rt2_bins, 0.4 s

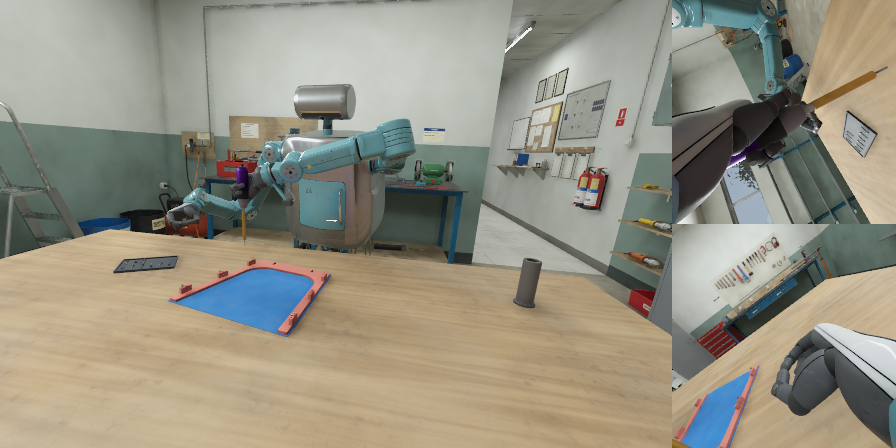R 541 -257 105, 31 92 -25, 94 -33 -6, 0, tips 18 40 104, 19 54 106, 7 43 68. L 533 -122 210, 71 -60 -38, 66 75 3, 0, tips 66 -95 79, 21 -30 75, 5 -28 62. Base. Camera 1193 523 353, -89 -39 -24, -41 91 4

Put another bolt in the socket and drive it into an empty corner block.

0 148 116 115 78 149 116 255 127 125 130 127 131 130 127 128 131 128 129 127 128 128 128 254 128 128 128 128 128 128 128 128 128 128 128 128
